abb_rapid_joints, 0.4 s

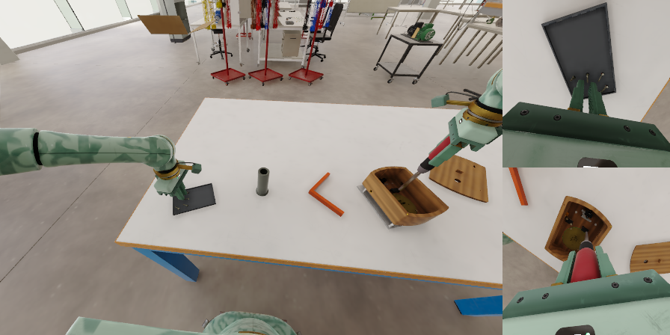R joints 85 56 -56 68 123 -134 -3, 562 -477 969, 1 1 -100, 86 -50 0, 35. L joints 102 52 -118 103 105 -75 159, 480 284 793, 0 0 -100, -100 8 0, 10. Torso joints 264. Base. Head 6 48. Camera 176 8 1297, 67 6 -74, 10 -100 0
T_ROB_R: MoveAbsJ [85.4,55.8,-56.1,67.7,123.5,-133.6,-3.1], vmax, fine, tool0;
T_ROB_R: g_MoveTo 34.9;
T_ROB_L: MoveAbsJ [101.7,51.6,-117.7,102.8,105.3,-74.8,158.8], vmax, fine, tool0;
T_ROB_L: g_MoveTo 10.3;
Set_torso [264.0];
Set_base [0.0,0.0,0.0];
Set_head [5.5,47.7];

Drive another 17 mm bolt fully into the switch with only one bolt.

T_ROB_R: MoveAbsJ [85.0,55.8,-56.0,67.8,123.1,-133.1,-3.5], vmax, fine, tool0;
T_ROB_R: g_MoveTo 24.2;
T_ROB_L: MoveAbsJ [100.6,51.0,-117.9,102.4,103.8,-73.6,161.3], vmax, fine, tool0;
T_ROB_L: g_MoveTo 20.3;
